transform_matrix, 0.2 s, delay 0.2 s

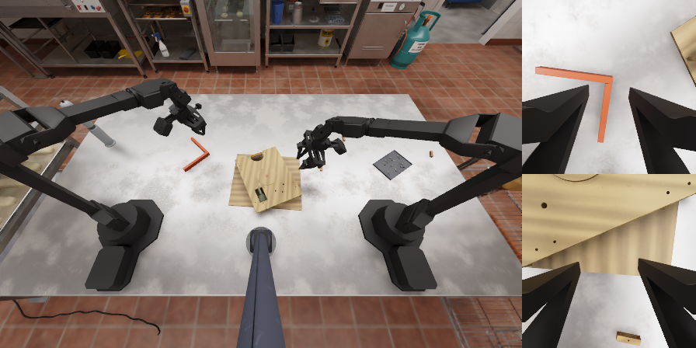R 288 -156 842, -3 29 -96, 100 6 -1, 48. L 393 242 903, 11 -11 -99, -64 -77 1, 33. Head 0 60. Camera -93 0 1412, 50 0 -87, 0 -100 0
right matrix: -0.051 0.998 -0.031 0.288 0.954 0.058 0.294 -0.156 0.295 -0.015 -0.955 0.842; gripper: 0.048
left matrix: 0.758 -0.642 0.113 0.393 -0.632 -0.767 -0.112 0.242 0.159 0.014 -0.987 0.903; gripper: 0.033
head: 0.001 1.046

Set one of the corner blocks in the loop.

right matrix: 0.100 0.995 0.012 0.313 0.974 -0.100 0.203 -0.232 0.204 -0.008 -0.979 0.833
left matrix: 0.759 -0.642 0.112 0.393 -0.632 -0.767 -0.112 0.242 0.158 0.014 -0.987 0.903
